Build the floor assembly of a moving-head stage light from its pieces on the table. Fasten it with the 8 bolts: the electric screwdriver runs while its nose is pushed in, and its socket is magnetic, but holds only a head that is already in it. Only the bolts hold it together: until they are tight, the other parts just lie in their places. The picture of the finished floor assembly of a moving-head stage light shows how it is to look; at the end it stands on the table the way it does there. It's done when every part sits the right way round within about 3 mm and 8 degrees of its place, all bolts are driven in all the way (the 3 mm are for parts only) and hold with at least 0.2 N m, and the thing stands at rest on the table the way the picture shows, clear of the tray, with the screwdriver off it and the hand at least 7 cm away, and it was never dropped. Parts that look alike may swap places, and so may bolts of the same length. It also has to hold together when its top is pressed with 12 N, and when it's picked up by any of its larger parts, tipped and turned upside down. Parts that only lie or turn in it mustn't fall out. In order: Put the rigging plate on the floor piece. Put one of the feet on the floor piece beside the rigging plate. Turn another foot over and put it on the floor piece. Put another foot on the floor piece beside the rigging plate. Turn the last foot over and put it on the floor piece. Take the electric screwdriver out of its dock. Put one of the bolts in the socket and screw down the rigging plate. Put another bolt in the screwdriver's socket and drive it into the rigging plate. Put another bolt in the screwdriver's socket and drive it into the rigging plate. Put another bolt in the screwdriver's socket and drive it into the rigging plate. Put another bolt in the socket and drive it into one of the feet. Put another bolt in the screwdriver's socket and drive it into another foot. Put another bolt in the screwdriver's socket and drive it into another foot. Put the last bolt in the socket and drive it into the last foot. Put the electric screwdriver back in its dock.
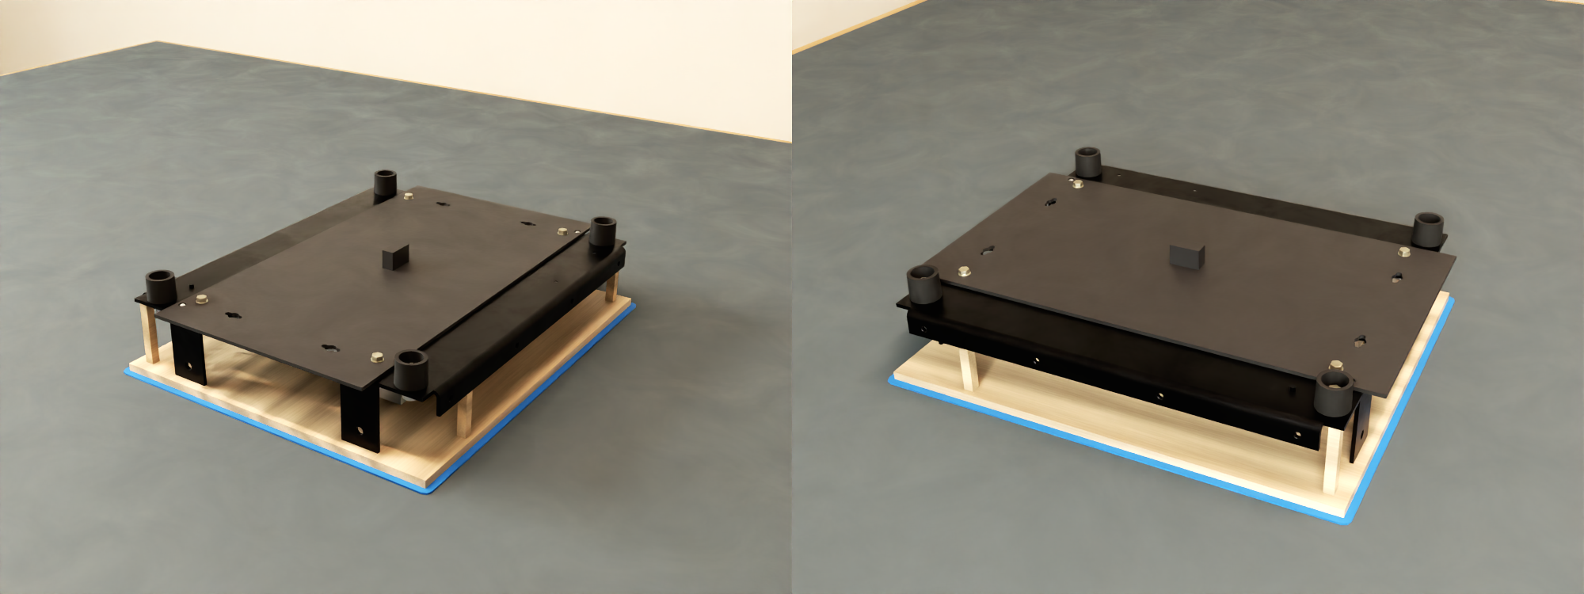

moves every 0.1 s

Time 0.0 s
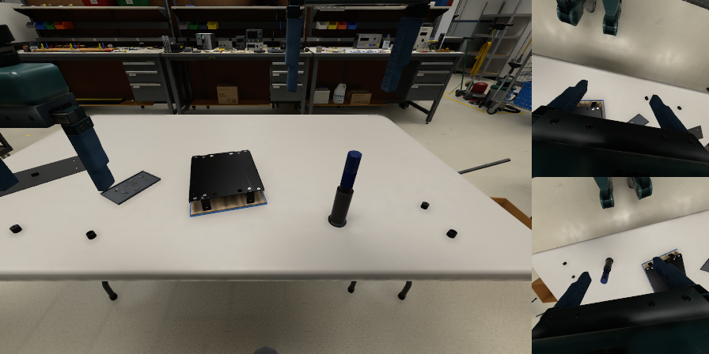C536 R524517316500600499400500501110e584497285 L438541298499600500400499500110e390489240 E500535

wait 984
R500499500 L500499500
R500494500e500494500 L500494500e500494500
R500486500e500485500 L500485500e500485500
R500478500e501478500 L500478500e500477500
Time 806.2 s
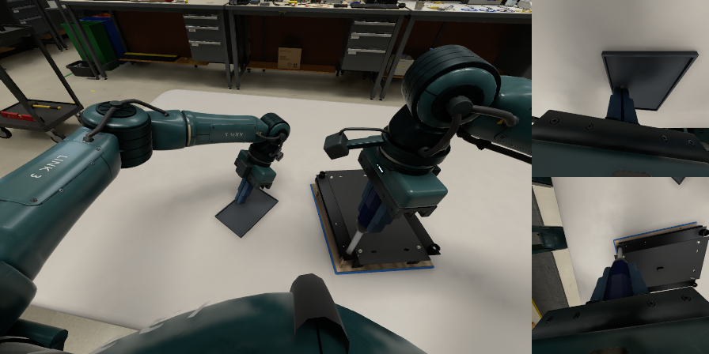C545 R541576302500600500492500600029e611541281 L481618344459587472556500417002e443548322 E510545

hold
hold
hold
hold
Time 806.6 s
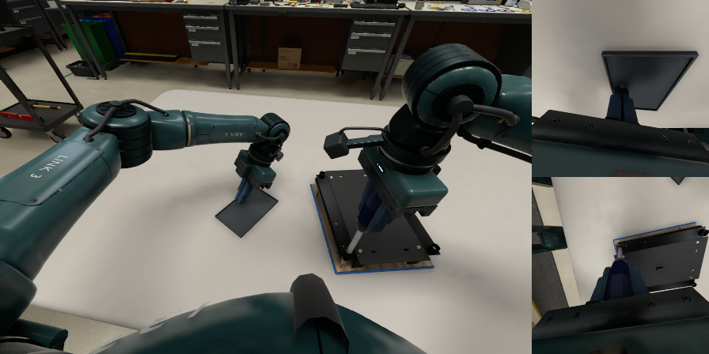C545 R541576302500600500492500600029e611541281 L481618344459587472556500417002e443548322 E510545

hold
hold
hold
hold
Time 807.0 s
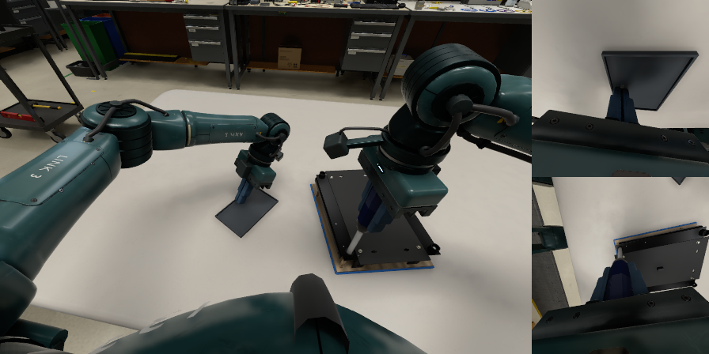C545 R541576302500600500492500600029e611541281 L481618344459587472556500417002e443548322 E510545

R501503500
R501501499
hold
R500502500
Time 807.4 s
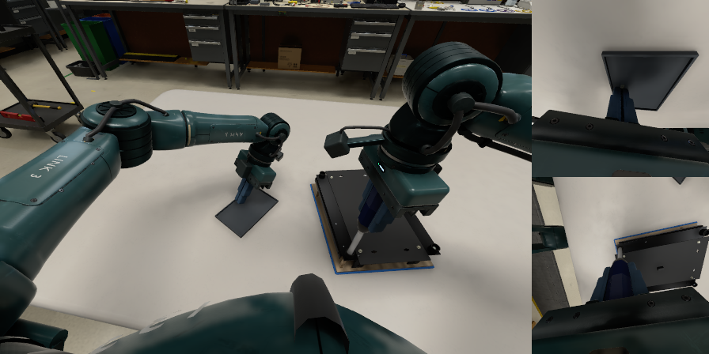C545 R541576302500600498491501600029e611541281 L481618344459587472556500417002e443548322 E510545

hold
R500501501
R500502500
hold
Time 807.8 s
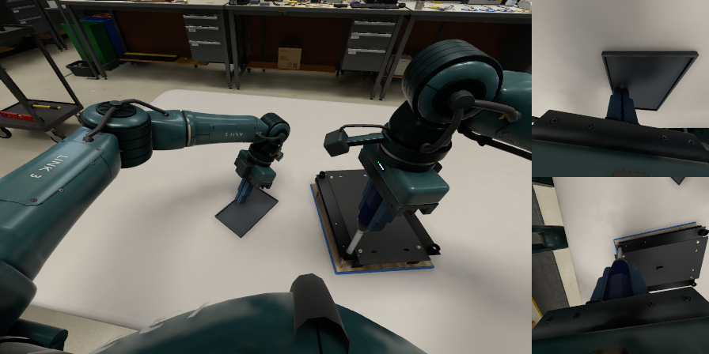C545 R541575302500600499492501600029e610541281 L481618344459587472556500417002e443548322 E510545

hold
hold
Re498506501
hold
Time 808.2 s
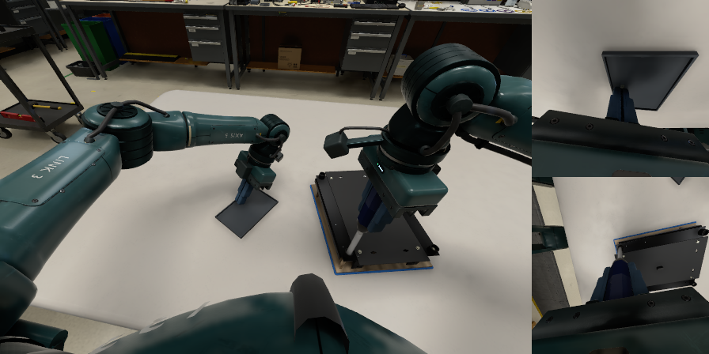C545 R541576302500600499492501600029e610543281 L481619344459587472556500417002e443549322 E510545

hold
R500504499
R500504499
R501505500
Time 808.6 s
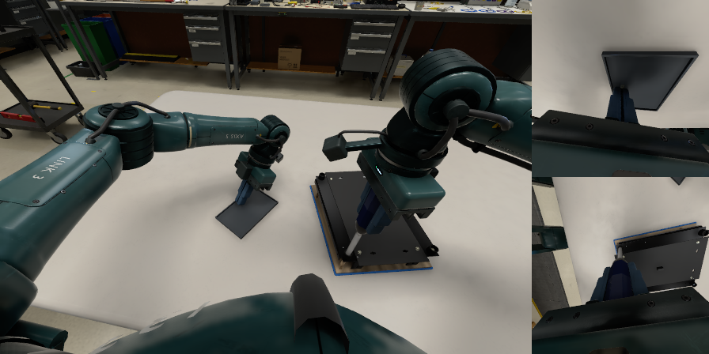C545 R541577302500600500492500600029e609543280 L480619344459587472556500417002e442548322 E510545

R501504500
hold
R501504499
R501505499
